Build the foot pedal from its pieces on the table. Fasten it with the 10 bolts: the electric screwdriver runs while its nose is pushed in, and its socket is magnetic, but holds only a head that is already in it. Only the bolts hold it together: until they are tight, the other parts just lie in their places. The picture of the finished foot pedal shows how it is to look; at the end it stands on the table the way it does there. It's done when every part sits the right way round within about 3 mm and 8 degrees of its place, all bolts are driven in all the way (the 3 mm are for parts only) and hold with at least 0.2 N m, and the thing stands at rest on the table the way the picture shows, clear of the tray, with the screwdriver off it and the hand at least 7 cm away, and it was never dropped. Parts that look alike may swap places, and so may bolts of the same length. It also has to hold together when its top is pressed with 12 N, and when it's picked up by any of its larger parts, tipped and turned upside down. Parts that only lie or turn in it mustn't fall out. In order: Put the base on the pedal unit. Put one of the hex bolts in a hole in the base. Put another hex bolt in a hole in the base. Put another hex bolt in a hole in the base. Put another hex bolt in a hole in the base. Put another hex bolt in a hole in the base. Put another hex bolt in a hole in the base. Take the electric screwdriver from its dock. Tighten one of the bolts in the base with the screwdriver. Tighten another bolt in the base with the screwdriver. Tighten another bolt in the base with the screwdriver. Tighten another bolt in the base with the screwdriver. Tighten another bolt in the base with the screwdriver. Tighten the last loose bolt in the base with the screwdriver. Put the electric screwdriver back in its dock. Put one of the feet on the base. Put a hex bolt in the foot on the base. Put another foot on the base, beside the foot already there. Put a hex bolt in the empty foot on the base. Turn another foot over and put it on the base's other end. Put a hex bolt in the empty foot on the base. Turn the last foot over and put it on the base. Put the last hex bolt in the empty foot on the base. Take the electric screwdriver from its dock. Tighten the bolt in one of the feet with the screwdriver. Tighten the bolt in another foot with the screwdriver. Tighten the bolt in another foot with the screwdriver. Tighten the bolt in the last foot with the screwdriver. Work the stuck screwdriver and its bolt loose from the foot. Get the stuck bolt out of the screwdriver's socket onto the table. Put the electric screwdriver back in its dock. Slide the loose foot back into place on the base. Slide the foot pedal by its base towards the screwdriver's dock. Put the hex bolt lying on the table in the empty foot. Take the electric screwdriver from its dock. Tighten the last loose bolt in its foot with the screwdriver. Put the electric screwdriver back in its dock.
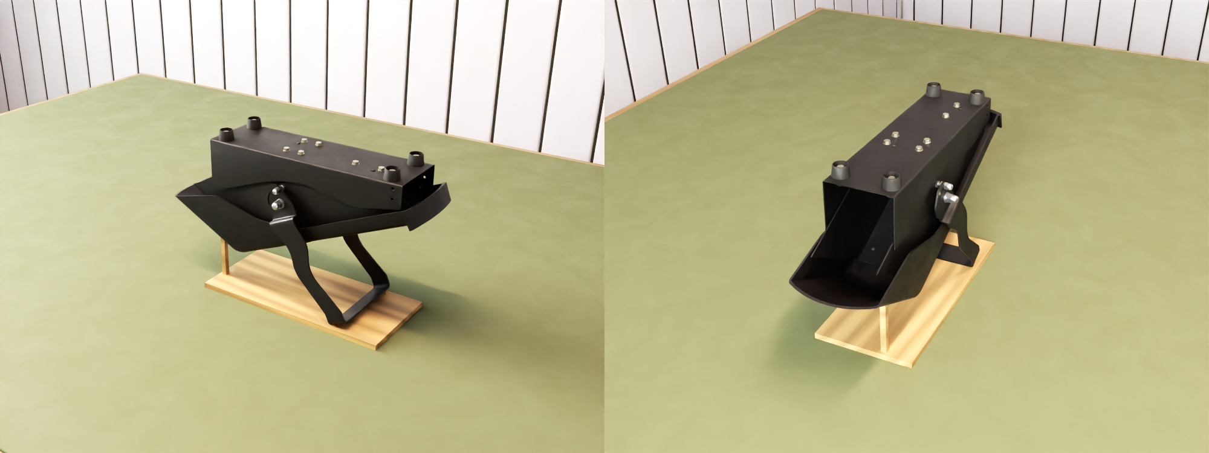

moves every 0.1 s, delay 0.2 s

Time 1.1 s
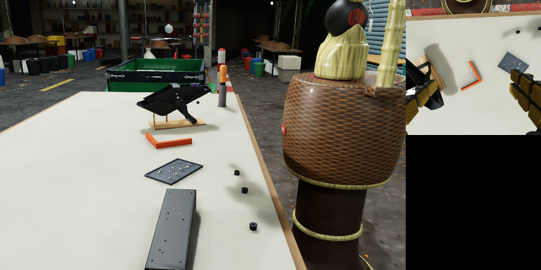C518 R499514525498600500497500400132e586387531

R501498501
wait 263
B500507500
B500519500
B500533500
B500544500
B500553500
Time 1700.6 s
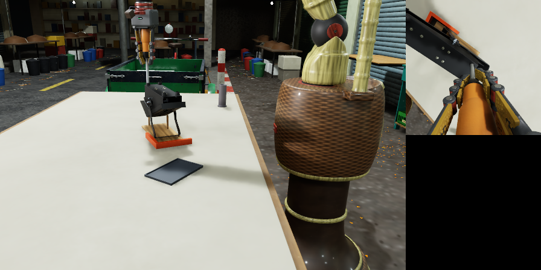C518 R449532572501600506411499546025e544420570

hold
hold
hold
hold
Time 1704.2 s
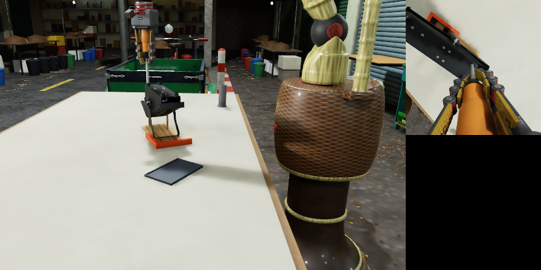C518 R449532572502600504411500546025e544420570

R502496500497500497500
R502495500497500496500
R502495500
hold
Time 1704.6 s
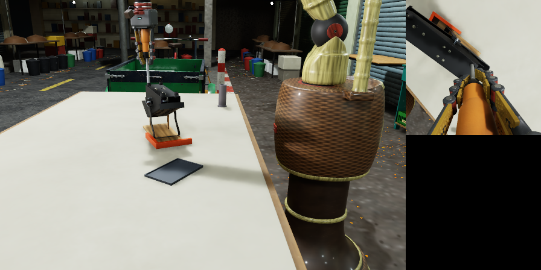C518 R449532572504600504411502546025e543421570

hold
R502495501497501497500
hold
hold
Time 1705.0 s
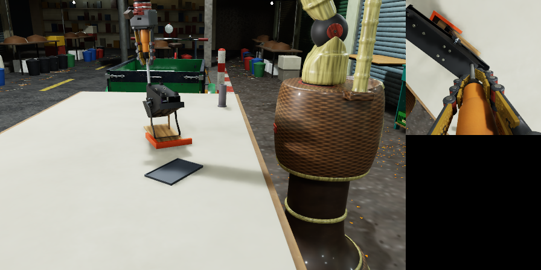C518 R449532572506600503411504545025e542422571

hold
hold
hold
hold
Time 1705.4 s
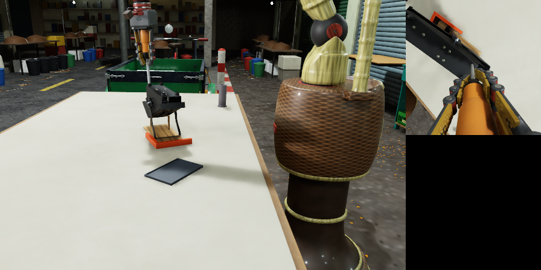C518 R449532572506600503411504546025e542422570

hold
hold
hold
hold
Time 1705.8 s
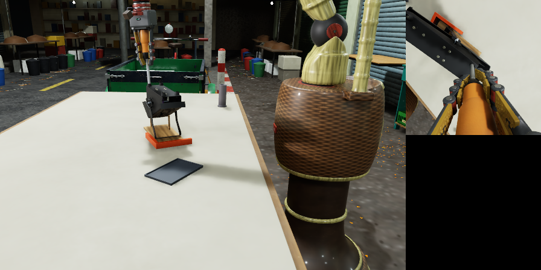C518 R449533572506600503412504546025e542422571

R500494501
hold
hold
hold
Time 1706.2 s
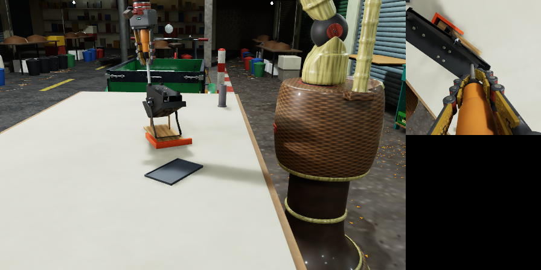C518 R449532572507600501412506546025e541422571

hold
hold
hold
hold
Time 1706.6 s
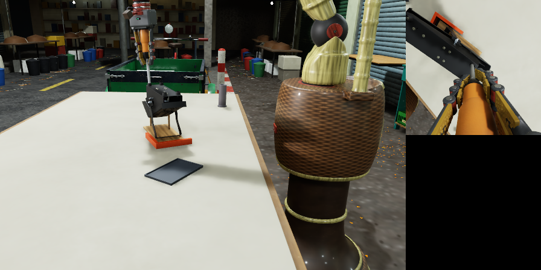C518 R449532572506600503411504546025e542422571

R502494500497500499500
hold
R502493501
hold
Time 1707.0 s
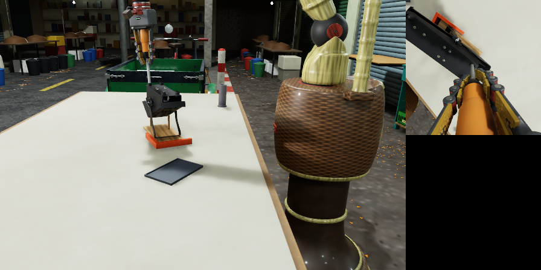C518 R449532572507600502412505546025e542422571

hold
hold
hold
hold
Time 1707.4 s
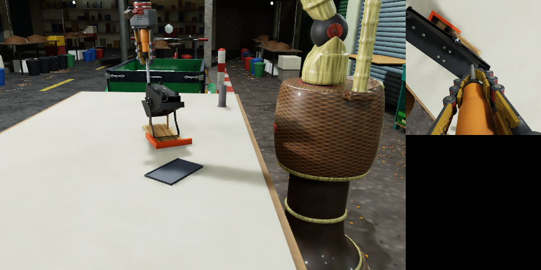C518 R449531572505600503411503546025e542422570

hold
hold
hold
hold
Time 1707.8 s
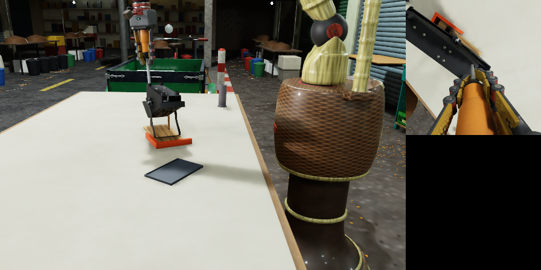C518 R449533572506600503411504546025e542422571

hold
hold
hold
hold
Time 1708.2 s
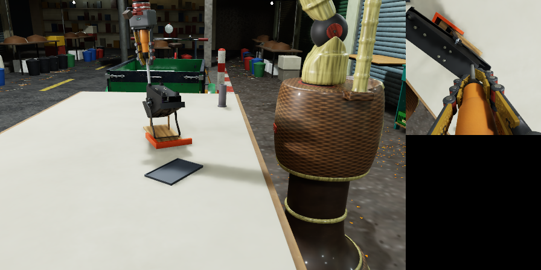C518 R449532572507600502411506546025e541423571

hold
hold
hold
hold
